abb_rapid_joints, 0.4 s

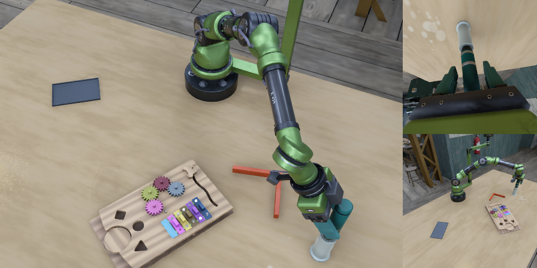R joints -48 50 -19 55 -110 -77 129, 421 468 164, -7 54 -84, -100 -7 4, 60. Camera 936 397 993, -57 -26 -78, -42 91 0
MoveAbsJ [-47.8,50.4,-19.3,55.2,-110.1,-77.4,128.9], vmax, fine, tool0;
g_MoveTo 60.0;

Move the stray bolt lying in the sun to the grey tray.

MoveAbsJ [-47.6,49.8,-19.3,55.4,-110.1,-78.1,129.2], vmax, fine, tool0;
